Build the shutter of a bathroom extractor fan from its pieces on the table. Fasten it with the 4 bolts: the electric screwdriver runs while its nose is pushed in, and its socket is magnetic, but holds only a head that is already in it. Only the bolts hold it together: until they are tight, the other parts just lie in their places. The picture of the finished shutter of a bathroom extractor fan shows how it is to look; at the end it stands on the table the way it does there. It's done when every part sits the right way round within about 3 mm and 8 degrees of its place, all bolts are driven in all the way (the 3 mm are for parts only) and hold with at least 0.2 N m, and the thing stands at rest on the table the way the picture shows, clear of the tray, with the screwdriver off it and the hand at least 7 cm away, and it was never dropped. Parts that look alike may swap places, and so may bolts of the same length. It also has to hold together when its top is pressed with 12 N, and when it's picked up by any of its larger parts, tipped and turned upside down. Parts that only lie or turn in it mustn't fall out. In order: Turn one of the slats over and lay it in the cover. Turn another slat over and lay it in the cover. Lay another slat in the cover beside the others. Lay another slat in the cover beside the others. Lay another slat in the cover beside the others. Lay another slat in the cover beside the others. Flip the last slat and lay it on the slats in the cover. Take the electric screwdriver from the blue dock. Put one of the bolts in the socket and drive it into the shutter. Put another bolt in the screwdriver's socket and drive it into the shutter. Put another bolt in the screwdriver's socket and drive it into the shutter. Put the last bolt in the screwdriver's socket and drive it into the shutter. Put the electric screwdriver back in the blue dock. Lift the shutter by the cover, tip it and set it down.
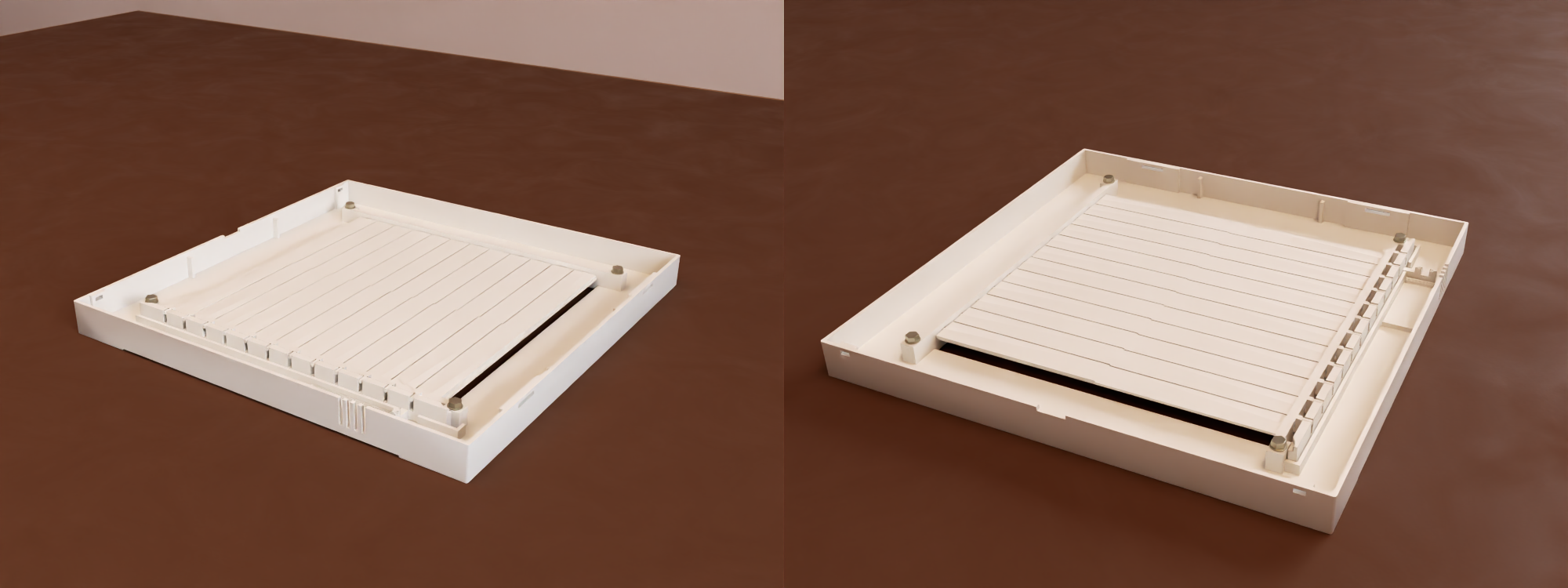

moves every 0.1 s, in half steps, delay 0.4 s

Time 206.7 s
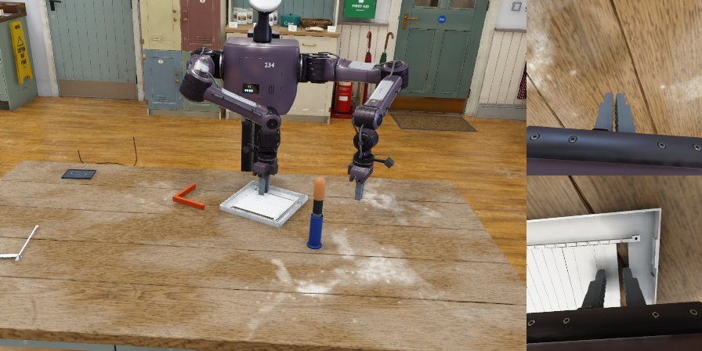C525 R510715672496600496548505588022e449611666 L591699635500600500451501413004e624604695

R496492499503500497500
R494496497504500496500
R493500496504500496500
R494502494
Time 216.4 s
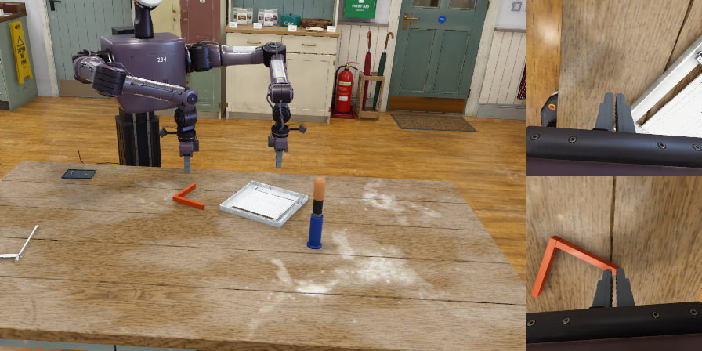C525 R436700682500600500490500599005e384603641 L523699699500600501509501400004e518604766

hold
hold
hold
hold
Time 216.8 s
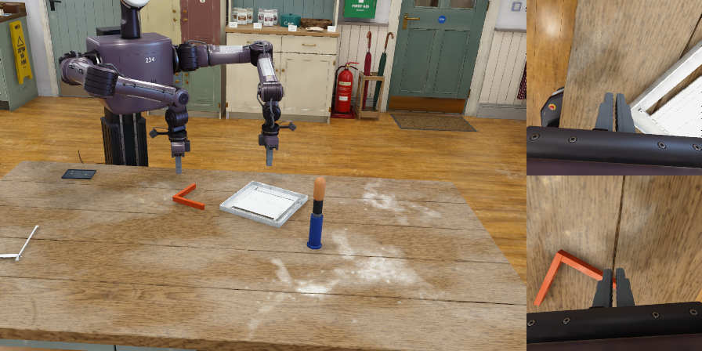C525 R429700680500600500484500599005e379603636 L515699702500600501515501401004e505604770

hold
hold
hold
hold
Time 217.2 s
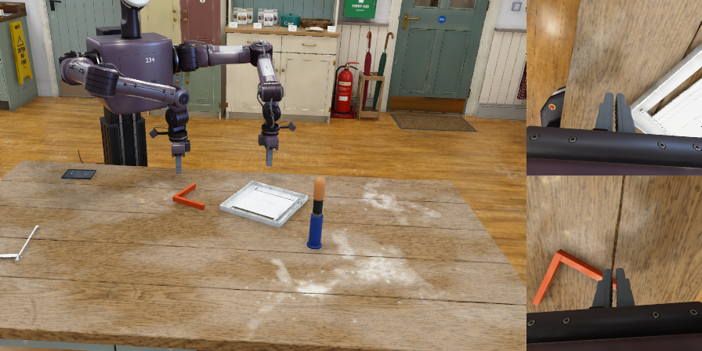C525 R430700681500600500484500599005e378603636 L515699703500600500515501401004e503604770

hold
hold
hold
hold
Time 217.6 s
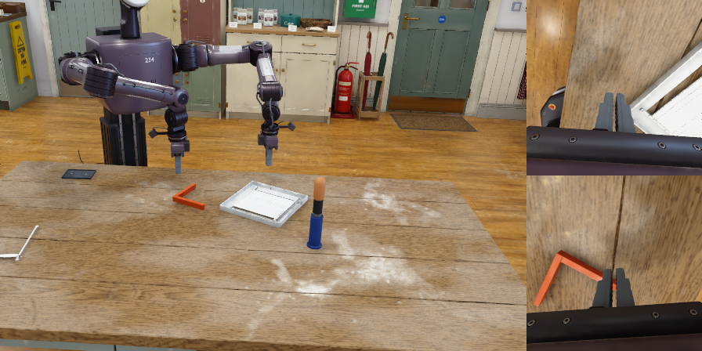C525 R429700681500600500484500599005e378603636 L515699703500600501515501401004e503604770

R496498499
R482498484500488500500
R464498463500472500500
R445498444501458499500
R431498430501448499507
R426498424500444500500e414472470
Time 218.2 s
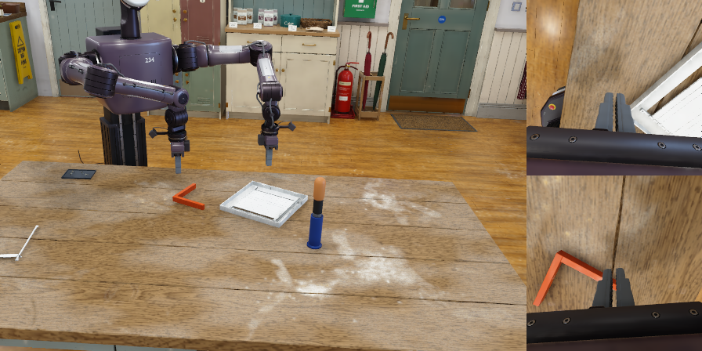C525 R429700681500600500484500599005e378603636 L515699703500600501515501401004e503604770

R426498424499442499500
R426498424499442499500
R426498422500442500504e410478491
R427498423500442500500
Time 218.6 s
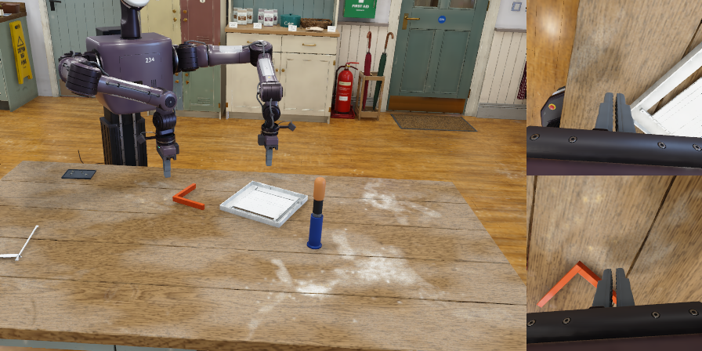C525 R418700669500600500455500589005e364599629 L515699703500600501515501401004e503604770

R426498424500442500500
R424498426499442501500e409506505
R426498424499442501504e404528508
R426500422500442500500
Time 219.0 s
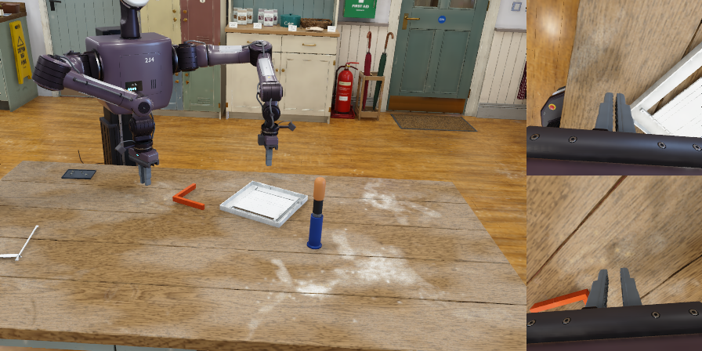C525 R402700651500600500421500561016e343594625 L515699703500600501515501401004e503604771

R424500420500442500500e418524519
R426498422499442499500
R427498423499442499504
R427498423499440501500
